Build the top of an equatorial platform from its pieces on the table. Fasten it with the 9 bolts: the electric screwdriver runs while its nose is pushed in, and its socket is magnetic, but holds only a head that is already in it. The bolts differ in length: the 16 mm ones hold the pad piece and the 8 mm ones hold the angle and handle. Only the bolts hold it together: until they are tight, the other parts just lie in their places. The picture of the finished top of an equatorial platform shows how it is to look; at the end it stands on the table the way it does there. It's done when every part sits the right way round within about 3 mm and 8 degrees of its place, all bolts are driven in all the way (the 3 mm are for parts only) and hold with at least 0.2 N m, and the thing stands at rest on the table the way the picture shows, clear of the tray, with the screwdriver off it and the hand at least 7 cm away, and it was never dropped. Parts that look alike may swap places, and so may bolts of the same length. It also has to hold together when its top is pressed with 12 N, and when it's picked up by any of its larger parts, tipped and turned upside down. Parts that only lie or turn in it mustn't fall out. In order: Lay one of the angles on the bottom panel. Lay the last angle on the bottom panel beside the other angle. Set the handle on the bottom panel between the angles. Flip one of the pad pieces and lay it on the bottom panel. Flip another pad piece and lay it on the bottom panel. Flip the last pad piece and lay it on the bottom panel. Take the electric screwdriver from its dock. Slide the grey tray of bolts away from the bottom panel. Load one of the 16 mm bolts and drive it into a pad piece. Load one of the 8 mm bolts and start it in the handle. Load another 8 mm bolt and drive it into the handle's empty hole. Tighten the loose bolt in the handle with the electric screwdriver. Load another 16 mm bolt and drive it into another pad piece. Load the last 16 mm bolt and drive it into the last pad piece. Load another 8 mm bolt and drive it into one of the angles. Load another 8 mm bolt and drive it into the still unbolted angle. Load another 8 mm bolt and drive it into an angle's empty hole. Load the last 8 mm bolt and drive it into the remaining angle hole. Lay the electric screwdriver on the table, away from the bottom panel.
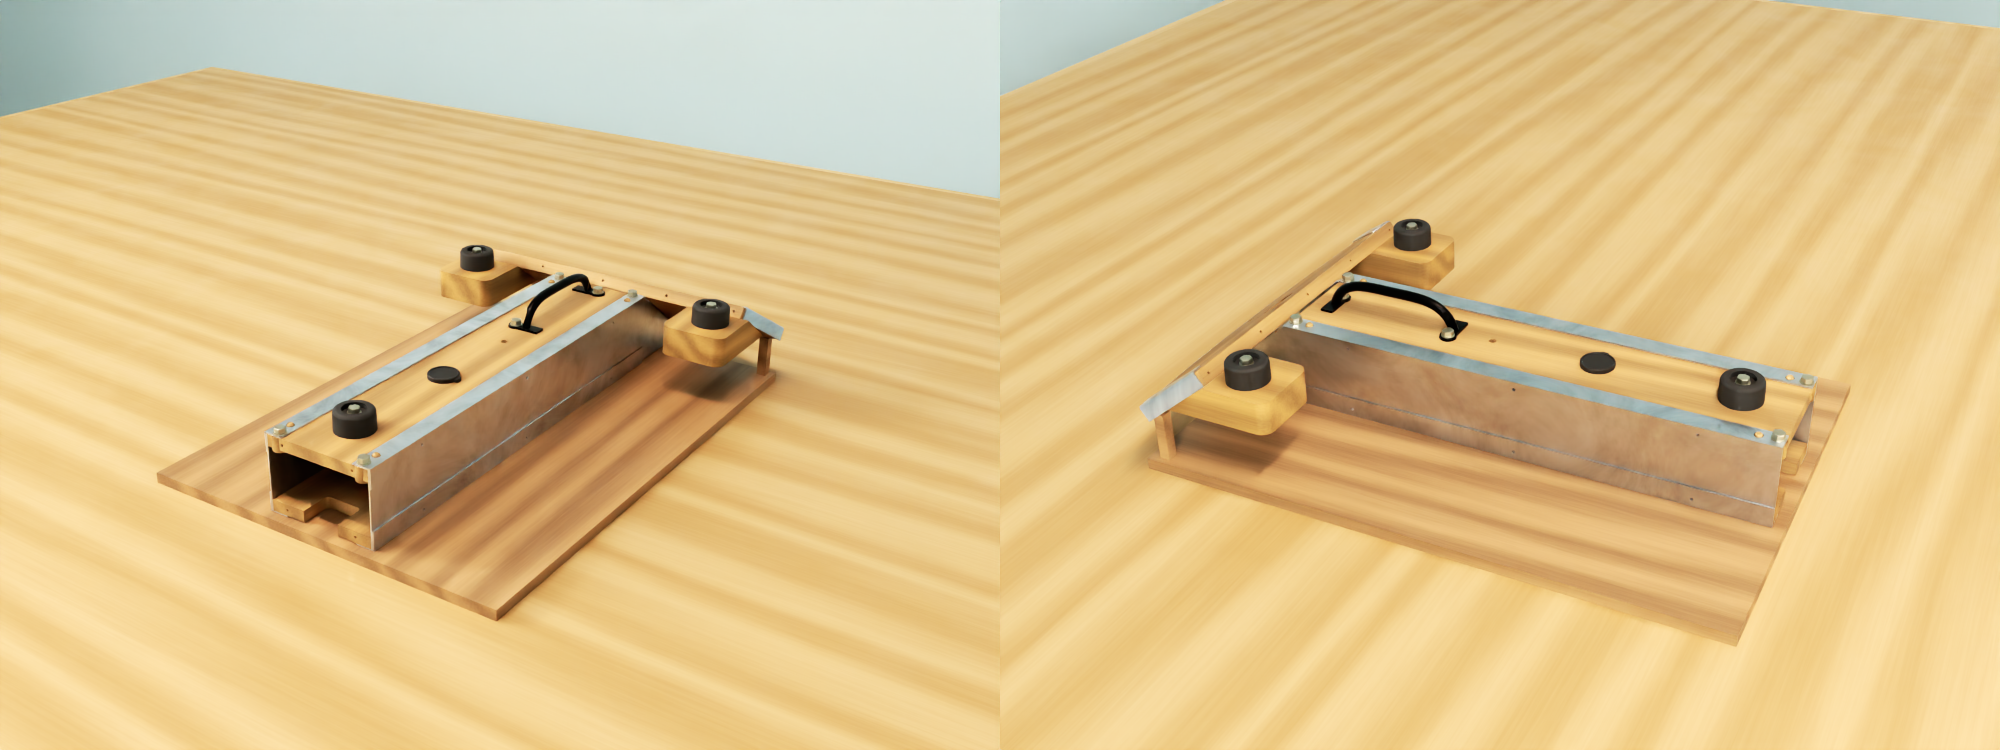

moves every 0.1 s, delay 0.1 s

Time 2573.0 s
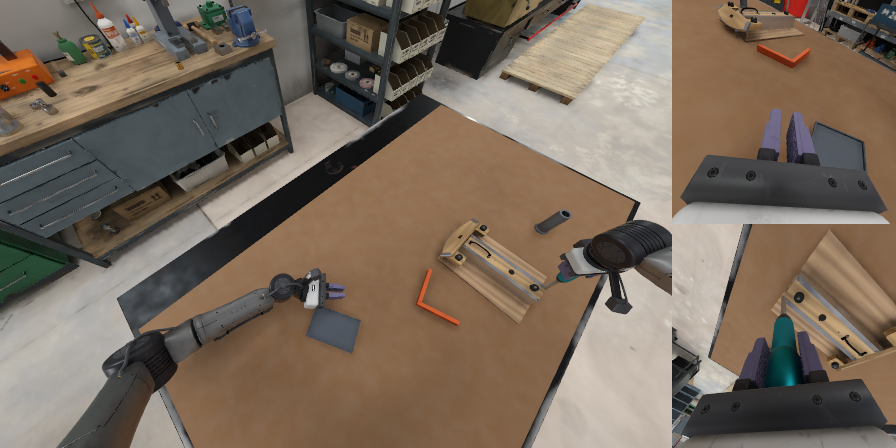C560 R652640296532595501405532498034e652573217 L506674291596527499499499400012e398640245 E500560

R490501501500500493500
R495498501499500496500
R500494501499500499500
R503491501500500502500
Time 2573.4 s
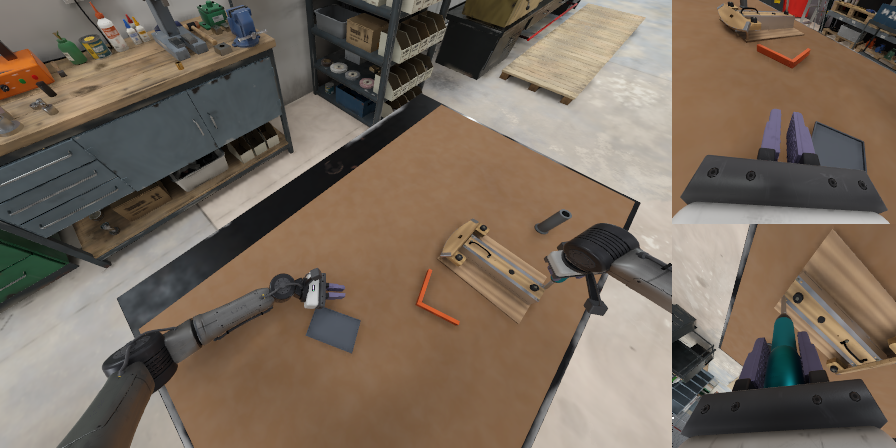C560 R647641296543590501410543498034e651575220 L506674291596527499499499400012e398640245 E500560

R504491500501500503500
R504492500500500502500
hold
hold
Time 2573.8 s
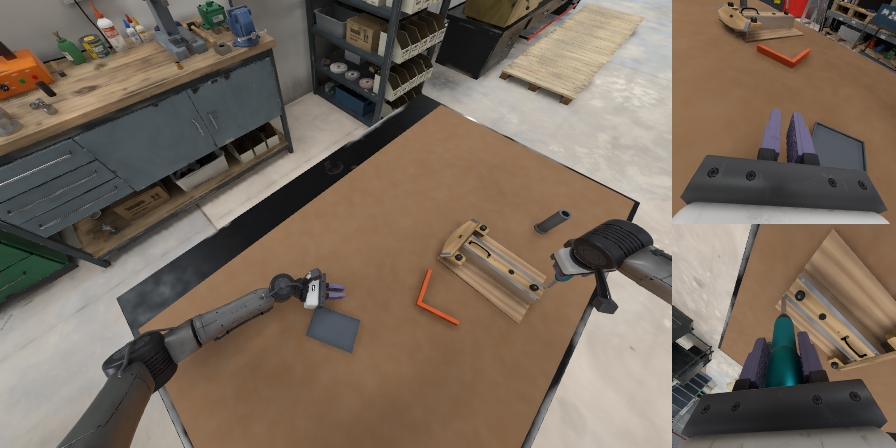C560 R648637296540591501409540498034e652574218 L506674291596527499499499400012e398640244 E500560

hold
hold
hold
hold
hold
hold
R500499500
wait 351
R500497500 L500499500499499500540
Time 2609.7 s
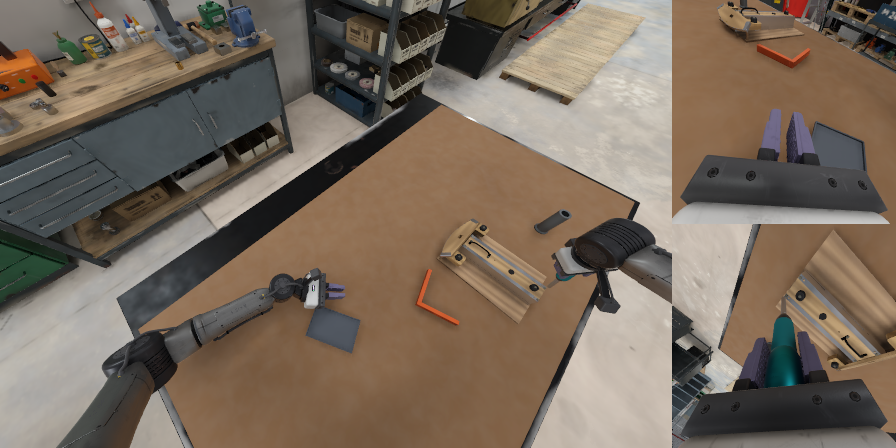C560 R649637296540591501409540498034e652574218 L506674291596527499499499400012e398640244 E500560

R500495500 L499497500496498501500
R500492501 L497494500491496502500
R498488502500500501500 L496491501486494502500
R493486502501500502500 L494488501481491502500
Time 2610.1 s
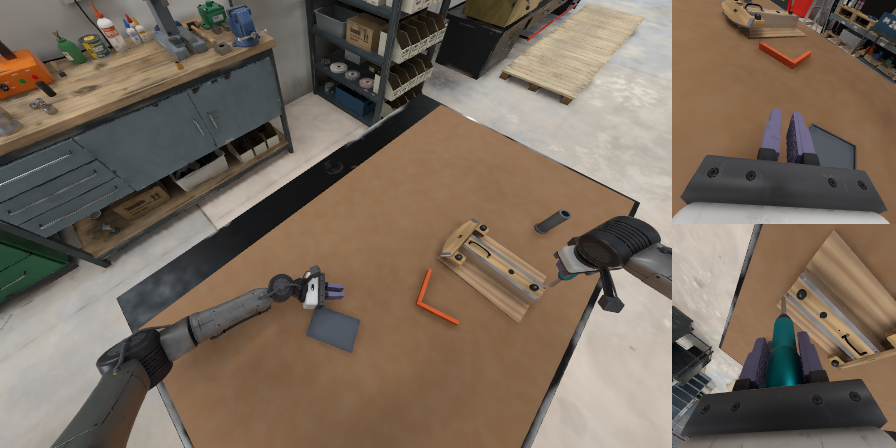C560 R648635296540592501408540498034e652574218 L506672291596528501504489401015e397638246 E500560

R486486501501499503500 L493484501475489503500
R477490500502499505500 L492483501472487504500
R467495500502499508500 L492482502473487503500
R460499500502498509500 L493482501473487502500
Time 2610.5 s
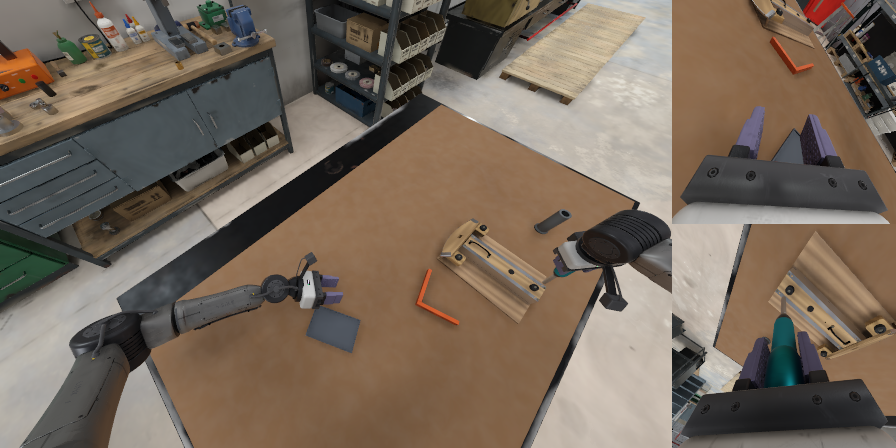C560 R640630296534594504406534498034e652573218 L502666292594534506522455414051e390627254 E500560

R457501501503498510500 L493482500472485502500
R455501502503498510500 L493482502471484502500
R453501502503497511500 L492481503471484502500
R452502502503497512500 L491482502472483502500e506442530
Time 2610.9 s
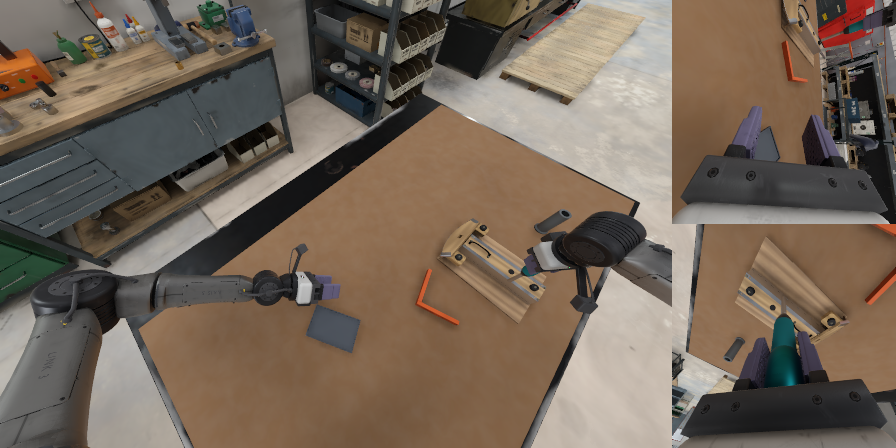C560 R621630296519598508402520496034e651574220 L499658292591540511539425447052e386605269 E500560

R452503500503498512500 L490482501472482501500
R453503499503498511500e497503512 L491482500472482501500
R454503499503498511500 L491481501473482500500
R455502500503498511500 L492481502474481499500e501467506
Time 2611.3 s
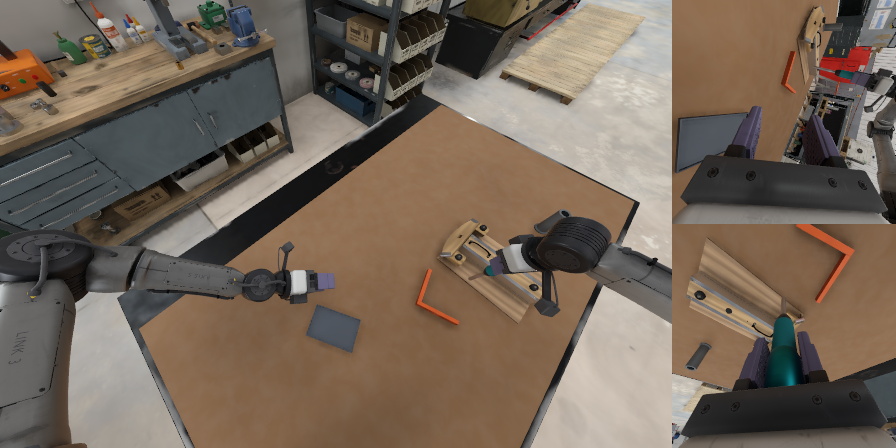C560 R600632296502599513400503493034e650576225 L495650292586547517549413495052e388584278 E500560

R453502500503497511500 L492482501474481499500
R452502501504497511500 L492482501475480499500
R451502503504497511500 L491481502475479499500
R451502502504498511500e491511521 L492481502475479498500
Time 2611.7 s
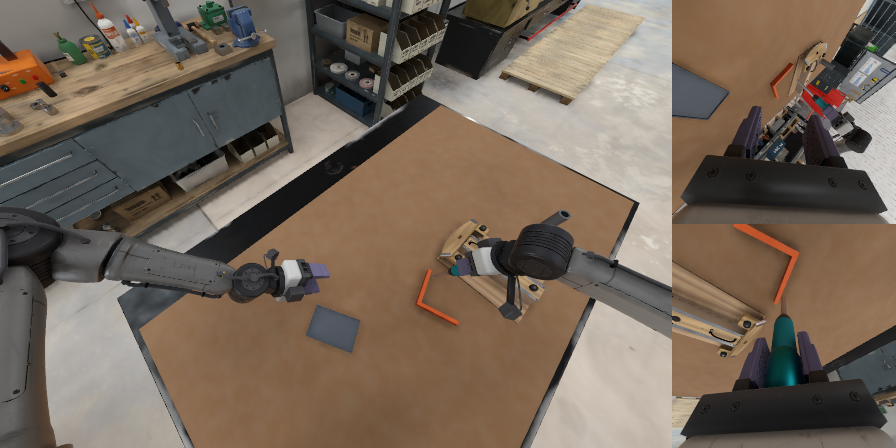C560 R579633296484597518402486488034e648580232 L490642292581554523541420543052e388571280 E500560

R452501500503498511500 L492481502476479497500
R453501499503497511500 L493483501478479497500
R452501500504497511500 L494484501480480497500
R452502502504498512500 L497488503482483497500
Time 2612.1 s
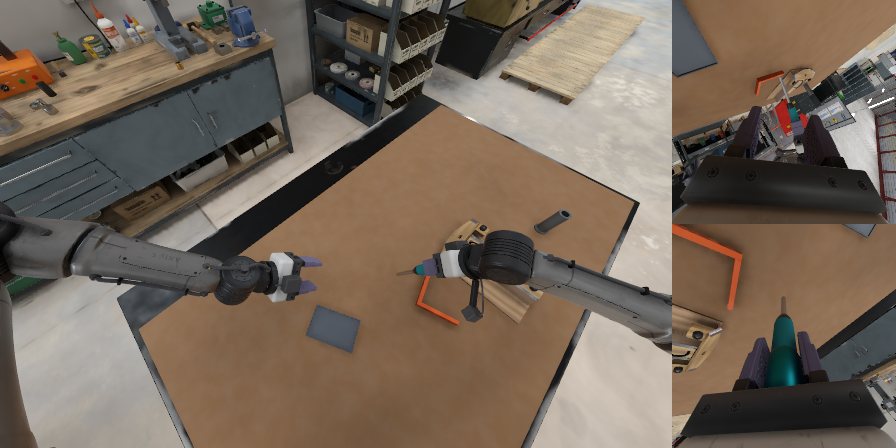C560 R558634296468592522406471484034e643586241 L487634293575560528518441579052e386560278 E500560

R453503502504498512500 L501493504486486498500
R454502501504498511500e482518521 L505499504490489498500
R454500501503498511500 L507503504493493499500
R455500502504497511500 L507505504
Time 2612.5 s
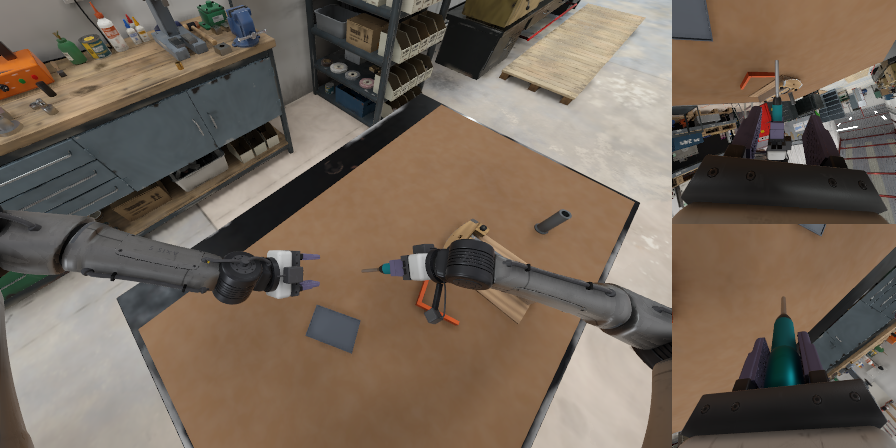C560 R537635297452584526413456479034e635594251 L488632294571563530499458591052e386557278 E500560

R455501502504497511500 L507504503
R455502501504498511500 L505504501500500499500
R454502501504498511500
R459501501504498510500e475521512 L500500501500500500500
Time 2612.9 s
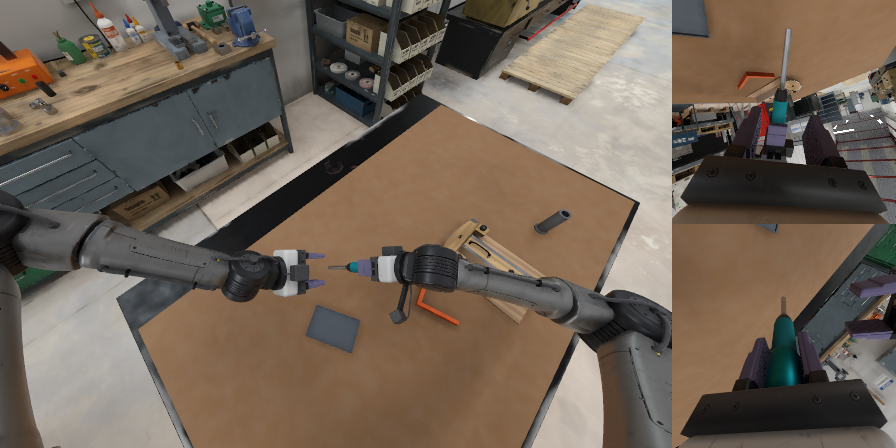C560 R517635297438573528422444473034e625604259 L490634295571563530497459591052e389559280 E500560

R467500501503499508500 L500500501
R478499501502499506500
R486500499501499504500
R492500499501500502500
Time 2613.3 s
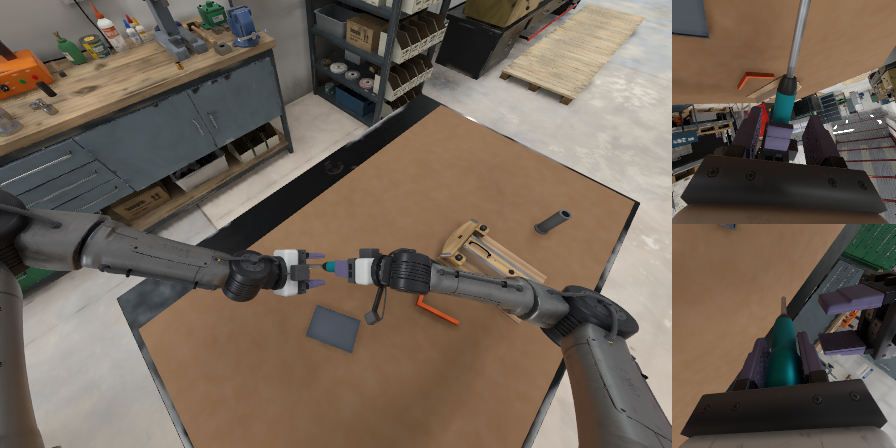C560 R504636297430565529429437469034e616613263 L490634295571563530497459591052e389559280 E500560

R497499500501500501500
hold
hold
hold
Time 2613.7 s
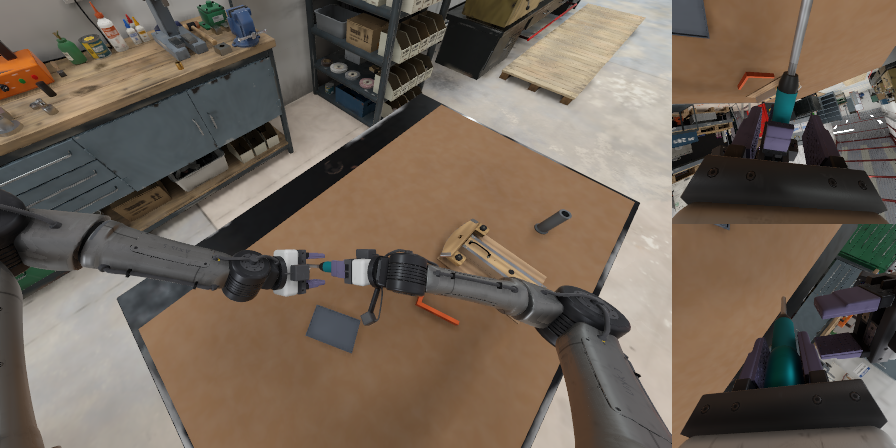C560 R503635297429564529430436469034e614614263 L490634295571563530497459591052e389559280 E500560

hold
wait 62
L502502501
L504504502
L508508504
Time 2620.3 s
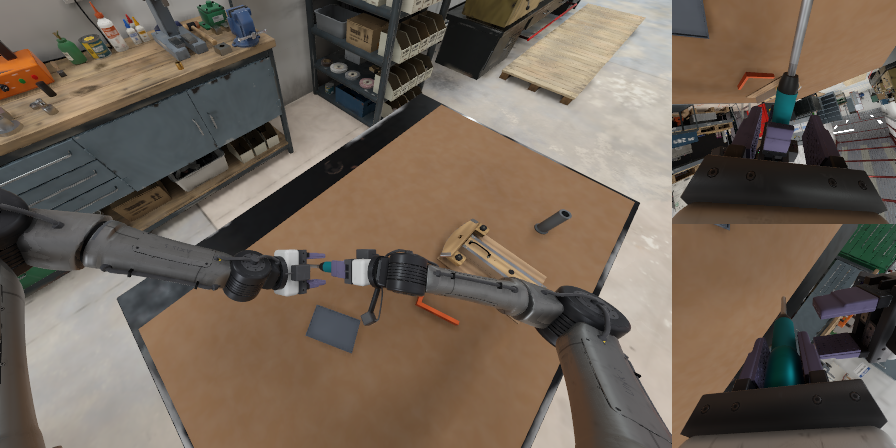C560 R503636297429564529430436469034e614614263 L491634295571563530497459591052e390560281 E500560

R500499500500500501500 L512513506
L514514507
L514513507
L511511506
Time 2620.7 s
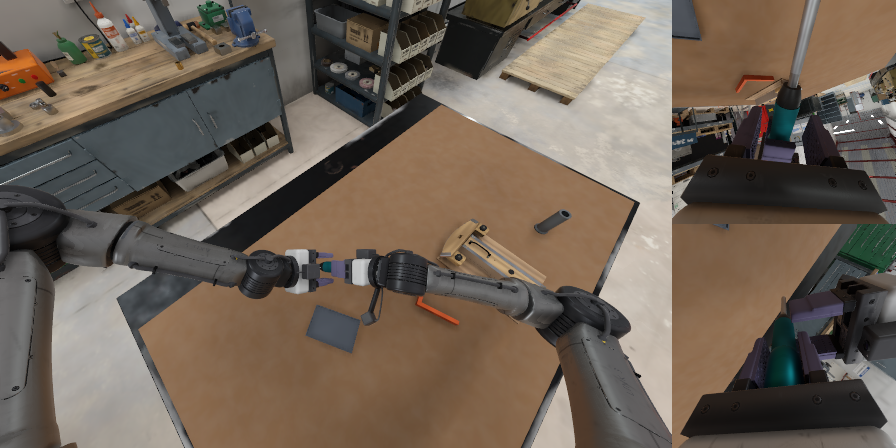C560 R503635297429564529430436469034e614614263 L496640298571563530498459591052e394565284 E500560

L509509505
L507507504
L504505503
hold
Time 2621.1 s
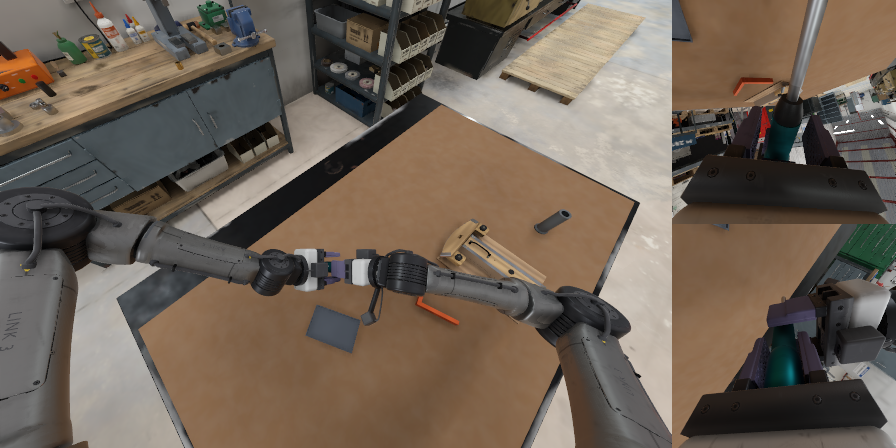C560 R503635297428564529430436469034e614614263 L500643300571563530498459591052e399569286 E500560

L500501500
hold
hold
hold
hold
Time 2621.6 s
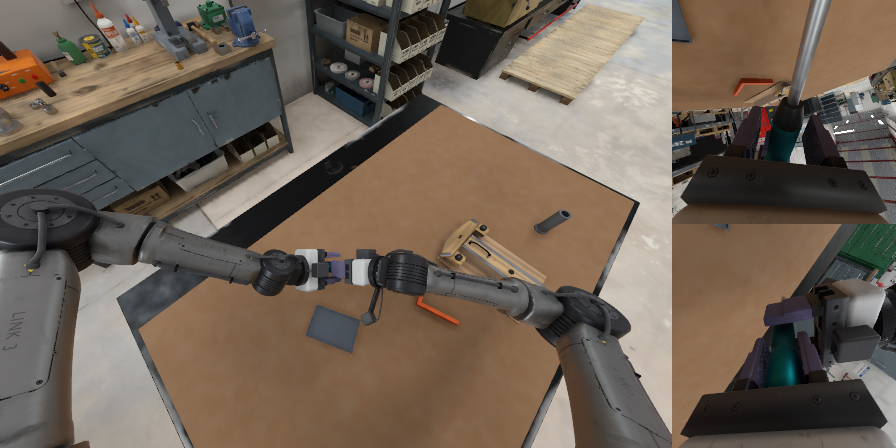C560 R503635297428564529430436469034e614614263 L500644300571563530497459591052e399570287 E500560

hold
hold
hold
hold
hold
hold
hold
L501499500
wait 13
L500499500500500500460
L500499500500500500460
L500500501500500500460
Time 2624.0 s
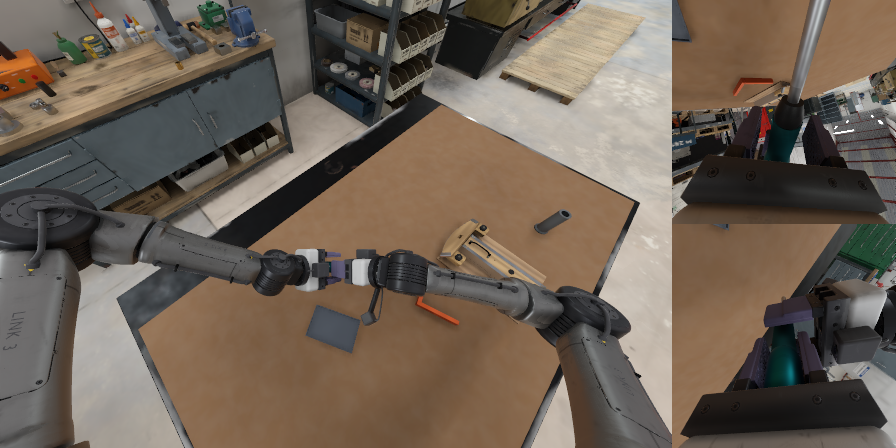C560 R503635297428564529430436469034e614614263 L500643300571563530497459591052e399570287 E500560

hold
hold
L500500500500500500460
L500500500500500500464
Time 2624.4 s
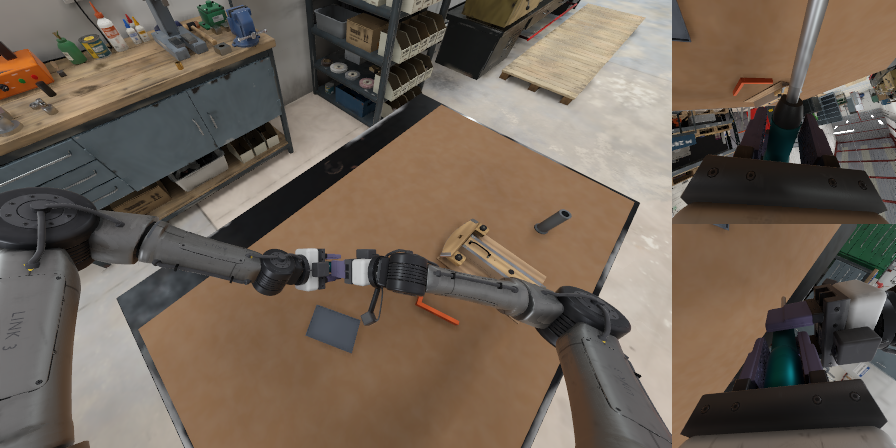C560 R503635297428564529430436469034e614614263 L500643300571563530497459591036e399569287 E500560

hold
R500500500
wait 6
R500500500500500500522
hold
hold
hold
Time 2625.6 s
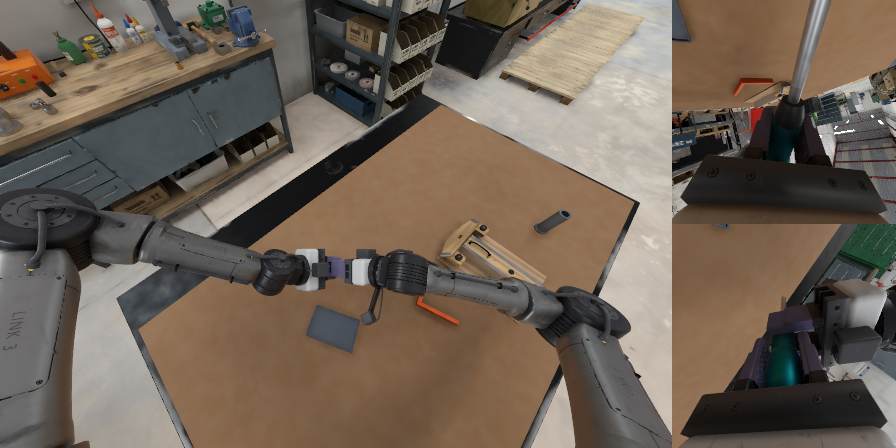C560 R503636297428563529430436469034e614614263 L500644300571563530498459591029e399570287 E500560

hold
hold
hold
hold
